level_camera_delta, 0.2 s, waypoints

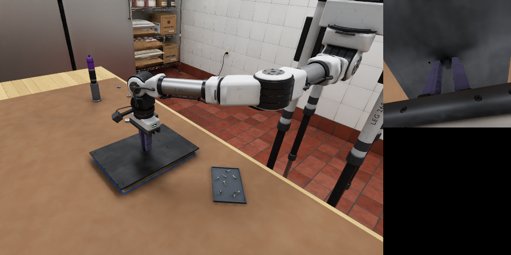R -131 478 644, 1 100 0, -68 0 73, 18. Base. Camera 529, 3 52 85, 100 -6 0

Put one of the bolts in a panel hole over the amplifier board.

R520476493504490496493
